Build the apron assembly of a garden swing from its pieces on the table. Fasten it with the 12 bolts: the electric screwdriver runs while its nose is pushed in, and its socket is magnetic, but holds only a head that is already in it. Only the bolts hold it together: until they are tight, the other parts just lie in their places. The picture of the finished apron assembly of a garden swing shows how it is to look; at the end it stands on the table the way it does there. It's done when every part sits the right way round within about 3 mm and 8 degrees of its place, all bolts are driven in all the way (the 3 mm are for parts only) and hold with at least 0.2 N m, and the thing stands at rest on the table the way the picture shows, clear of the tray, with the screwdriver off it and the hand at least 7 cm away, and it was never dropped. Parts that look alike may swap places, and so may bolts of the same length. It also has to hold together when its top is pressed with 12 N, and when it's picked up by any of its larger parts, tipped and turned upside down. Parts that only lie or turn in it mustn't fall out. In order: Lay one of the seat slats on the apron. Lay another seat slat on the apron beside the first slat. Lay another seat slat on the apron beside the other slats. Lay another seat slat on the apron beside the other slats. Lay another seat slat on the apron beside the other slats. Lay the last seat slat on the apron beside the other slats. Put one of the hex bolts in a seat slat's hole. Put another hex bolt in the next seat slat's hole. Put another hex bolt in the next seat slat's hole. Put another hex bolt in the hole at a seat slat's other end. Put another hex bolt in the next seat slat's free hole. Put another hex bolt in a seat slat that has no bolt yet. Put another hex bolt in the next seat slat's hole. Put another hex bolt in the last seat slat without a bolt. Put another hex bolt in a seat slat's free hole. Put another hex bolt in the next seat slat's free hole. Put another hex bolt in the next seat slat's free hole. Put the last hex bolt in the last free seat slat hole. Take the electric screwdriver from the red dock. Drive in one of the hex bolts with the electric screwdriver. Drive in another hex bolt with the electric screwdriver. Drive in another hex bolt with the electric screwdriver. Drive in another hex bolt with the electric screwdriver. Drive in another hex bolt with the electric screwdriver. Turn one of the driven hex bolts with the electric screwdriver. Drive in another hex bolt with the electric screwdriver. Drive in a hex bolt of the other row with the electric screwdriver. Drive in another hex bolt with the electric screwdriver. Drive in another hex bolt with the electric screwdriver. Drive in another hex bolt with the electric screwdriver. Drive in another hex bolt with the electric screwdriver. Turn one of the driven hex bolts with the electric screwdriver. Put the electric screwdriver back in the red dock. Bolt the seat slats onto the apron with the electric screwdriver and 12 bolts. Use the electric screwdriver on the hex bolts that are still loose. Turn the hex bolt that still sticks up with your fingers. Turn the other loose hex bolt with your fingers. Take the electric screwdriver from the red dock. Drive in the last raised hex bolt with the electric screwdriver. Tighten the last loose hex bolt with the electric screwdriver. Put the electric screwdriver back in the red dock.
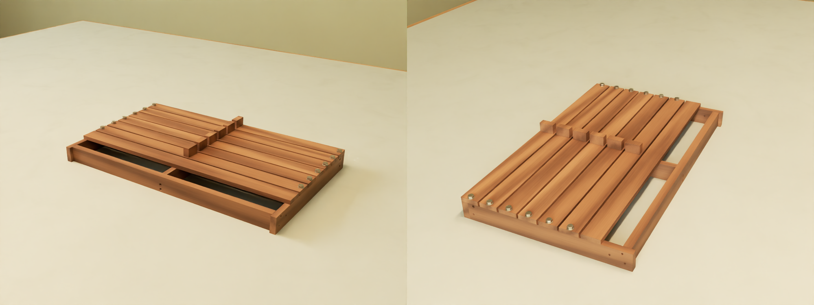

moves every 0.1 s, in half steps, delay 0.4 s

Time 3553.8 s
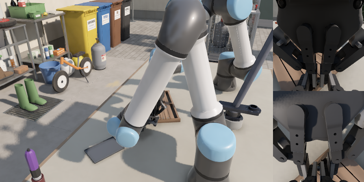C528 R521663489498600500423499564005 L520662488558534574579500439030

hold
hold
hold
hold
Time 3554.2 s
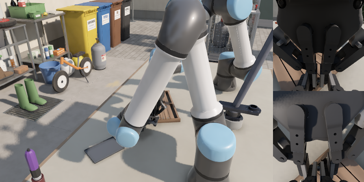C528 R521663489498600500423499564005 L520662488558534574579500439030

hold
hold
hold
hold
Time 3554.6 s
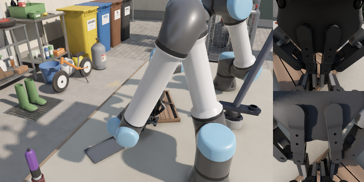C528 R521663489498600500423499564005 L520662488558534574579500439030

hold
hold
hold
hold
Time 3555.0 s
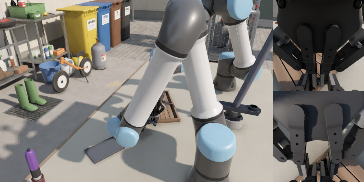C528 R521663489498600500423499564005 L520662488558534574579500439030

hold
hold
hold
hold
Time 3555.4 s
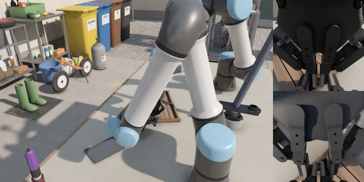C528 R521663489498600500423499564005 L520662488558534574579500439030

hold
hold
hold
hold
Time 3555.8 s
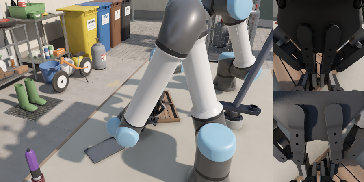C528 R521663489498600500423499564005 L520662488558534574579500439030

hold
hold
hold
hold
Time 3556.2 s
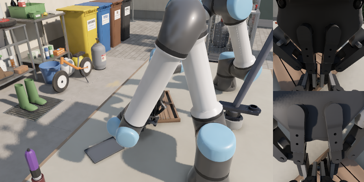C528 R521663489498600500423499564005 L520662488558534574579500439030

hold
hold
L499500498499498498523
hold
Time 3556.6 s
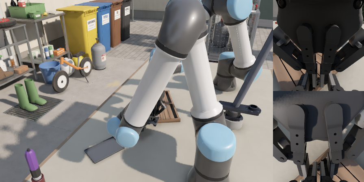C528 R521663489498600500423499564005 L520662488558534574579500439030

L500500500
hold
hold
hold
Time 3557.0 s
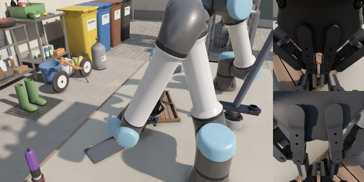C528 R521663489498600500423499564005 L519662488557534575579500439054

hold
hold
hold
hold
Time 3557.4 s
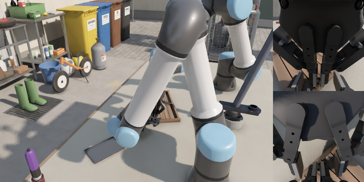C528 R521663489498600500423499564005 L519662488557534575579500439054

hold
hold
hold
hold
